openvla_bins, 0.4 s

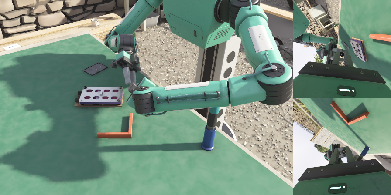R -63 -58 1089, 13 86 -48, 58 33 75, 24. L -34 -35 1060, -14 -22 97, -58 81 10, 15. Base. Camera 1527, 0 -80 -59

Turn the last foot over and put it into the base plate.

136 136 118 128 129 127 55 128 128 128 128 128 128 22 128 128 128
